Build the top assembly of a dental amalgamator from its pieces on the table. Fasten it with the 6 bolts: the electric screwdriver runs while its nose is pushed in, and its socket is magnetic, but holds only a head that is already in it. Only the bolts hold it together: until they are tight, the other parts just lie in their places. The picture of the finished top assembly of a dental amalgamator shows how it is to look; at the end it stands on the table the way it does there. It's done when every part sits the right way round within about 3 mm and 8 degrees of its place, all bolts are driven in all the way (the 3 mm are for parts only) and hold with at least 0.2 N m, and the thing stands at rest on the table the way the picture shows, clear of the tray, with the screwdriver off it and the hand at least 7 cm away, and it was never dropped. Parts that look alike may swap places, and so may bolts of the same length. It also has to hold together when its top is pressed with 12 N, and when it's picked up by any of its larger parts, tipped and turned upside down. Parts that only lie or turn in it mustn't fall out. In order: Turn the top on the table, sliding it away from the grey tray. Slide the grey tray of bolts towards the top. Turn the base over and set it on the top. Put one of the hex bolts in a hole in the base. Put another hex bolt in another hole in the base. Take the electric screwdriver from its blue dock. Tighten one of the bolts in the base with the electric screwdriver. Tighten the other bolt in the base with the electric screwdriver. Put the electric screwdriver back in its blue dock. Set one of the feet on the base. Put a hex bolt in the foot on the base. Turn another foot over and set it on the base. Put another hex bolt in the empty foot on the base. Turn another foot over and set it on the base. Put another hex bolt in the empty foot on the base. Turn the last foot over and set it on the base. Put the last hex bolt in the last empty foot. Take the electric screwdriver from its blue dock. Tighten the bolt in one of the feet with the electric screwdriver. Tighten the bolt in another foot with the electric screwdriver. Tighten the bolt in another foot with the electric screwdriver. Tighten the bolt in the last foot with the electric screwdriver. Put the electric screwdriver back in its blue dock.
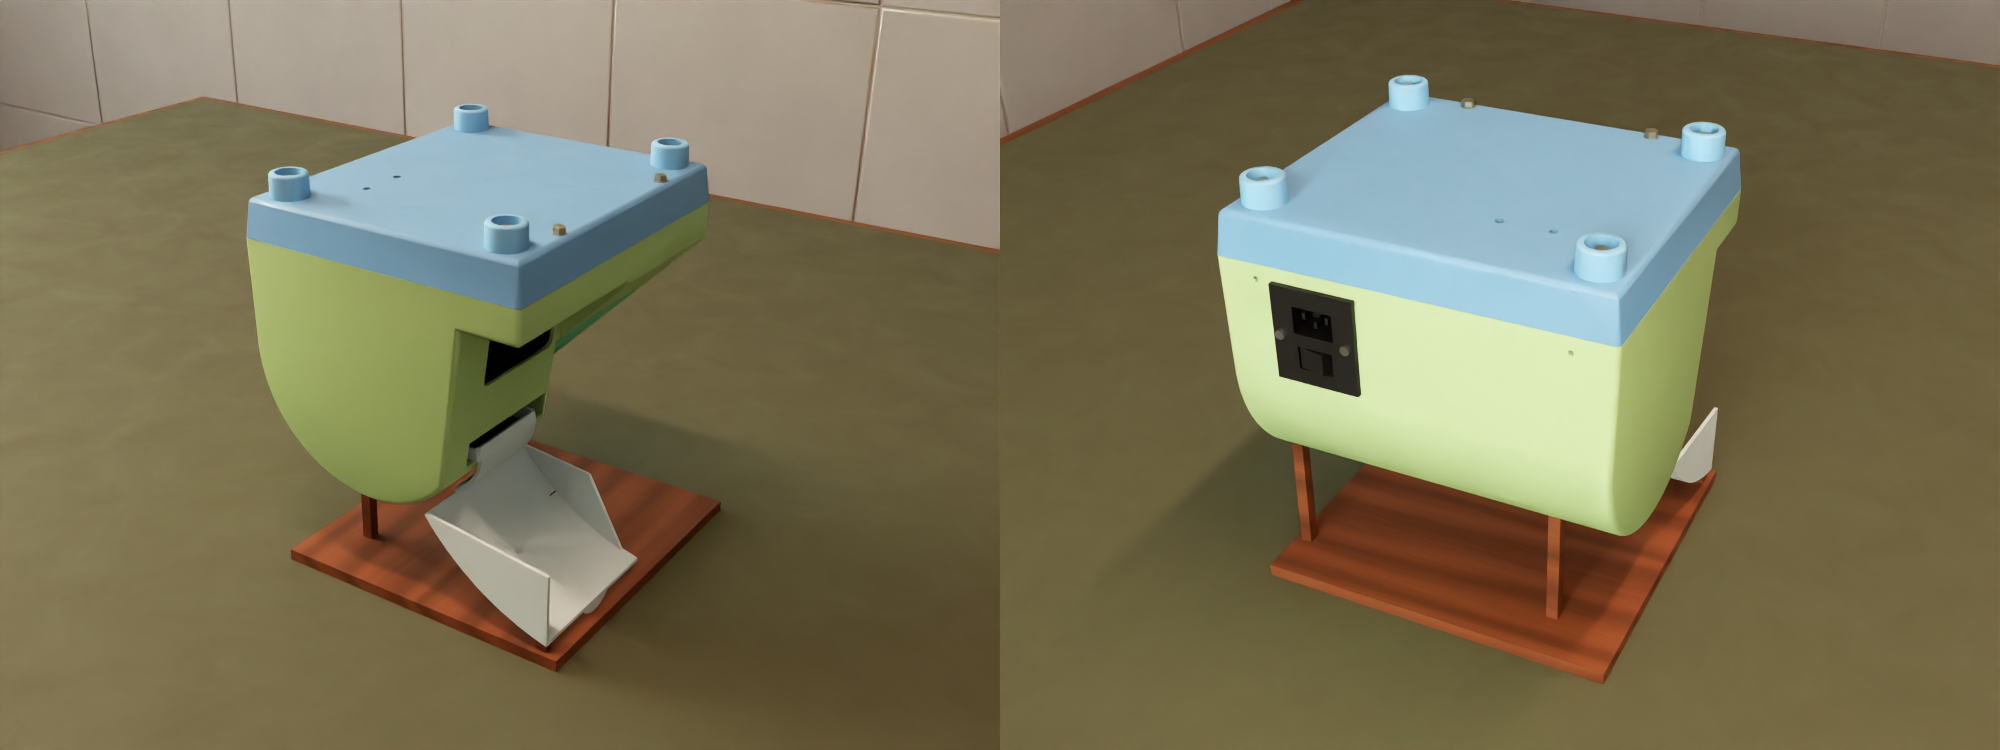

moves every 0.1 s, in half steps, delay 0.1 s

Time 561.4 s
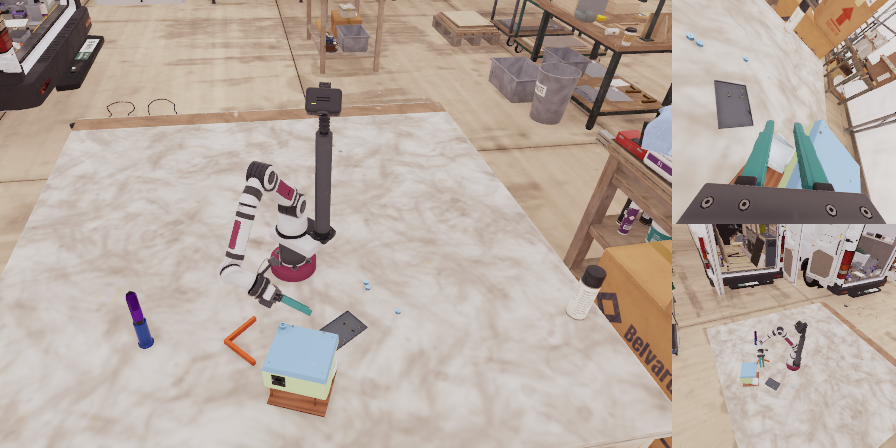C538 R491772494585553493529443423028

R516518521482468508500
R518518520482470508500
R517520518482470508500
R515520519481468507500
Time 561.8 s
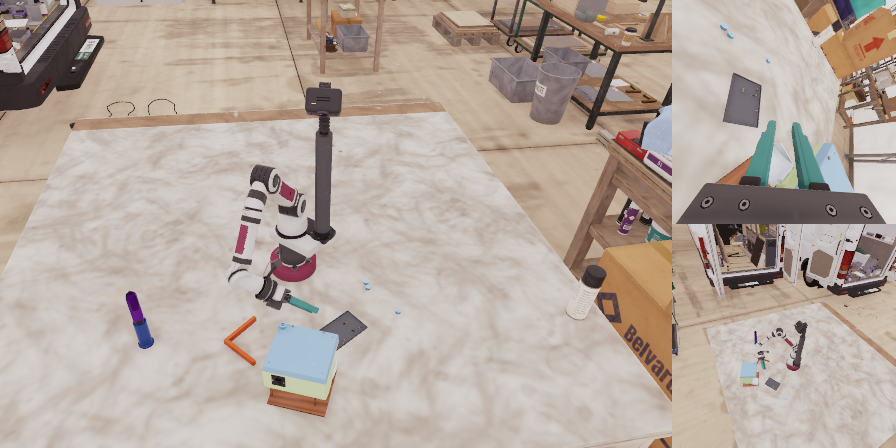C538 R495776498582558505549436441023

R514518522481468507500
R514516522482468508503
R515516517482468508500
R514518516483468506495
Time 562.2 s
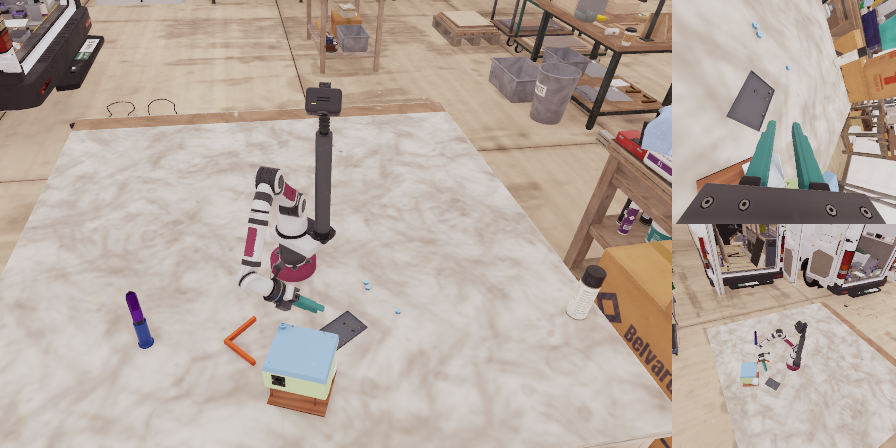C538 R499781503576563515564432465025

R515518517483468506500
R513516518483468506500
R512516517483468506500
R511516515482468504500
